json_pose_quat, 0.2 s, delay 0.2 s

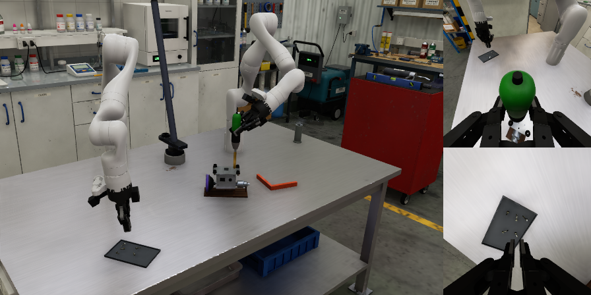R 521 -529 103, 0 13 -99, -86 51 7, 8. L 428 4 288, -20 -80 -56, -97 25 0, 34. Camera 1560 -1043 804, -71 61 -36, 64 77 4
{"right": {"position": [0.521, -0.529, 0.103], "rotation": [0.032, -0.490, 0.869, 0.058], "gripper": 0.008}, "left": {"position": [0.428, 0.004, 0.288], "rotation": [0.369, 0.543, -0.698, 0.287], "gripper": 0.034}}

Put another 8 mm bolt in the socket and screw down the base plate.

{"right": {"position": [0.526, -0.545, 0.092], "rotation": [0.010, -0.358, 0.933, 0.027], "gripper": 0.009}, "left": {"position": [0.428, 0.004, 0.289], "rotation": [0.369, 0.543, -0.697, 0.287], "gripper": 0.000}}
